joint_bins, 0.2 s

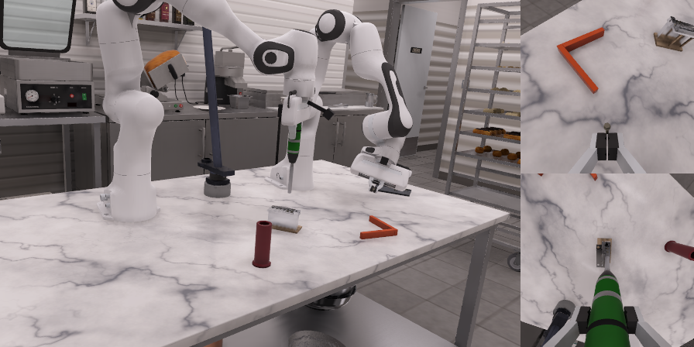R joints 92 -11 -46 132 -10 56 20, 406 -14 1059, 0 0 -100, 53 -85 0, 35. L joints -28 8 17 154 77 42 -135, 441 354 852, 22 -65 -73, -83 -52 21, 2. Camera 1328 -910 1257, -74 62 -25, 63 77 6

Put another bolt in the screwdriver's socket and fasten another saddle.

128 129 128 128 128 128 128 1 134 134 136 123 136 137 109 0
